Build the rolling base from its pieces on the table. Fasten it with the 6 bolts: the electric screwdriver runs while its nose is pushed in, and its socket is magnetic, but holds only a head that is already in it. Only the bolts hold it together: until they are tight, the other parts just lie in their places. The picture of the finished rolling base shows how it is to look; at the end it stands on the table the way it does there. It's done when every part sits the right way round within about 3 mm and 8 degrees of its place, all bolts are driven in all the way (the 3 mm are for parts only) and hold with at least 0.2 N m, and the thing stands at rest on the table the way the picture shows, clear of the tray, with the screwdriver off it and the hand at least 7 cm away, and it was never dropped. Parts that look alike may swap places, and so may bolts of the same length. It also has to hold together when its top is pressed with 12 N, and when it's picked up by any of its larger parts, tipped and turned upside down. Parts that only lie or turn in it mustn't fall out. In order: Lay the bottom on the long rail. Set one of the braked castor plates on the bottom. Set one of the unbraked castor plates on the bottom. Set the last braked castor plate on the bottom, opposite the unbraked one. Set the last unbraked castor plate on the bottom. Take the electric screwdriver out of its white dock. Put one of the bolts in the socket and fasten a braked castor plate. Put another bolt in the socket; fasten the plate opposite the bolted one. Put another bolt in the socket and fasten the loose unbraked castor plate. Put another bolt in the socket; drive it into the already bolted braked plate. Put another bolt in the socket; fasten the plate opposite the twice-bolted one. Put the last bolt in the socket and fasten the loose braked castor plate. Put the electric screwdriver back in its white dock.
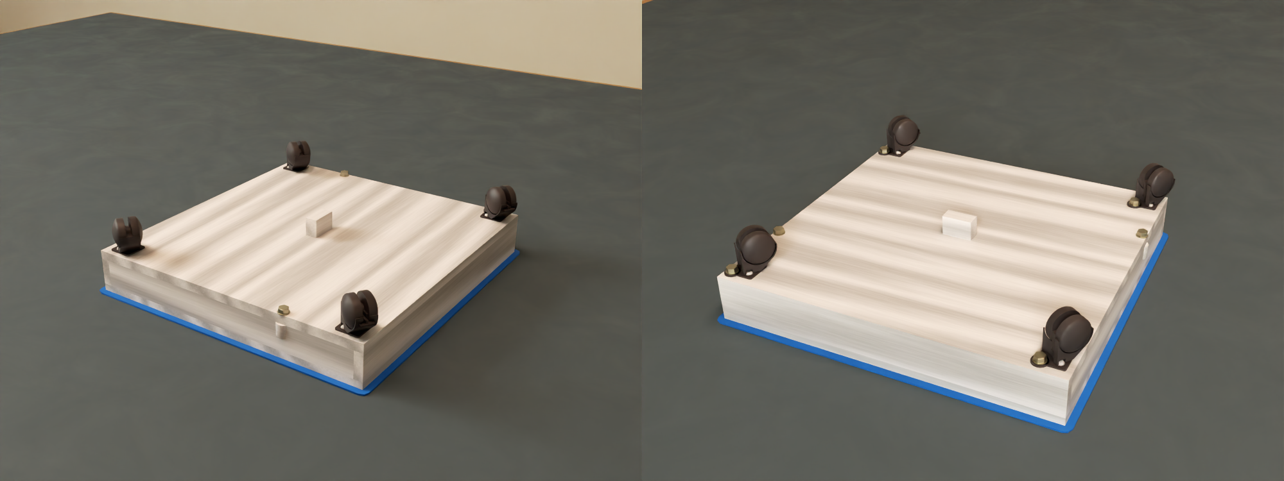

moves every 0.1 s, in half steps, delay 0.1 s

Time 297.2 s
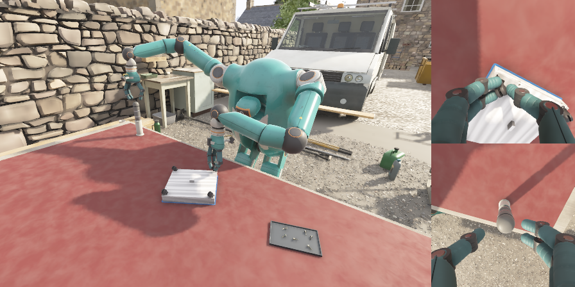C525 R384577570500600500405500531053t500464646i512535647m488534647e451507600 L503624451494599488540491409007t500513645i512490646m488486646e570577420

L500504500500502503500
L500504500
hold
L501502499
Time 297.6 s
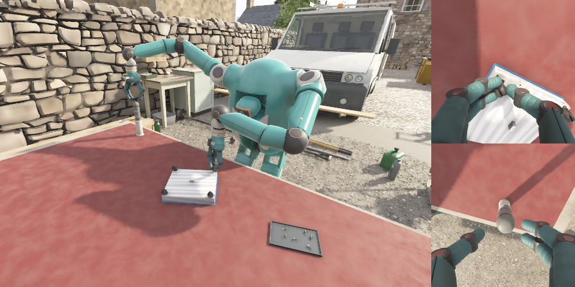C525 R384577570500600500405500531053t500464646i512535647m488534647e451507600 L503625451492599488539492408007t500513645i512490646m488486646e571577420

L501504499
L500504500
L500504500
L500504500
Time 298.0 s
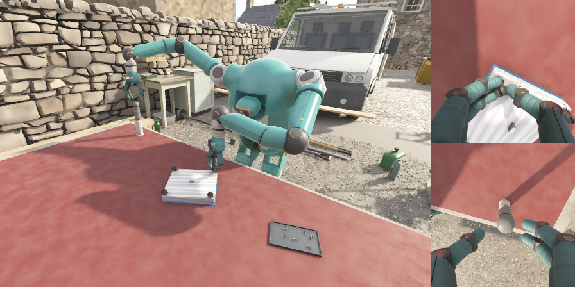C525 R384577570500600500405500531053t500464646i512535647m488534647e451507600 L503625451492599488539492408007t500513645i512490646m488486646e571578420

L500504500
L500504500
hold
hold
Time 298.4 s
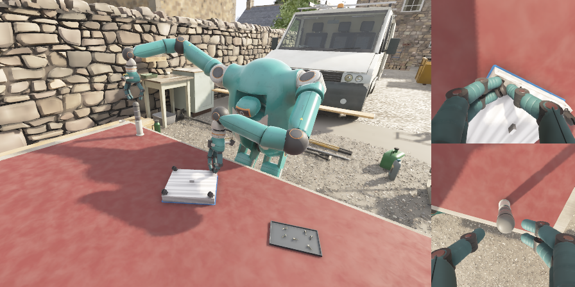C525 R384577570500600500405500531053t500464646i512535647m488534647e451507600 L503626451492599488539492408007t500513645i512490646m488486646e572578420

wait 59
Lt500497499m500505498
Lt500501500m500499500
Lt500502500i500498500m500498500
hold
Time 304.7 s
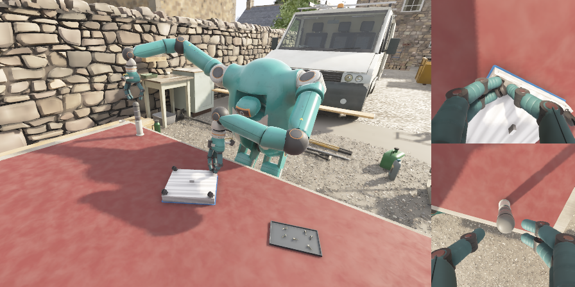C525 R384577570500600500405500531053t500464646i512535647m488534647e451507600 L503626451492599488539492408010t500514645i512490646m488484647e571578420

Li500498500
hold
Lt500502500i500497500m500498500
Li500496500
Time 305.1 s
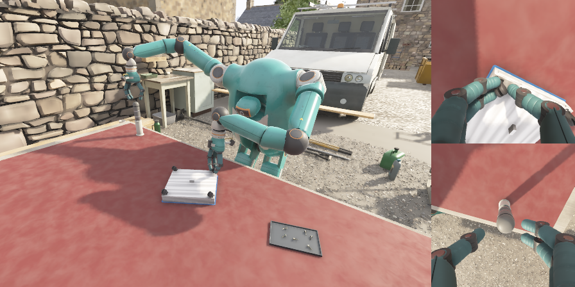C525 R384577570500600500405500531053t500464646i512535647m488534647e451507600 L503626451492599488539492408013t500515645i512487646m488483646e572578420

Li500497500
Lt500502500i500498501m500501500
Lt500505500i500495501m500498500
hold
hold
